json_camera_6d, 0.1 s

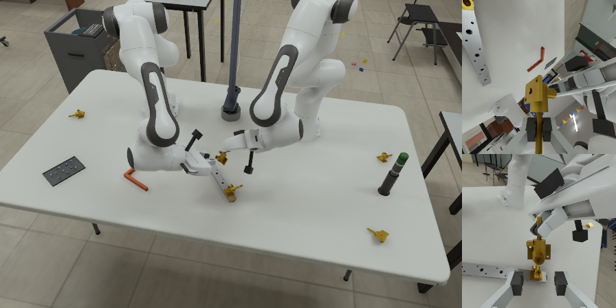R -81 17 1190, 86 2 51, 46 43 -78, 38. L -14 -17 1208, -88 24 40, -42 -3 -91, 8. Camera 1075, 2 -70 -72
{"right": {"position": [-0.081, 0.017, 1.190], "rotation": [0.233, -0.902, -0.363, 0.457, 0.431, -0.778], "gripper": 0.038}, "left": {"position": [-0.014, -0.017, 1.208], "rotation": [0.203, 0.971, -0.128, -0.423, -0.031, -0.906], "gripper": 0.008}}

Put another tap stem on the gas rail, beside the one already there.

{"right": {"position": [-0.062, 0.018, 1.200], "rotation": [0.229, -0.902, -0.367, 0.456, 0.432, -0.778], "gripper": 0.038}, "left": {"position": [-0.014, -0.017, 1.207], "rotation": [0.202, 0.971, -0.128, -0.423, -0.032, -0.906], "gripper": 0.000}}
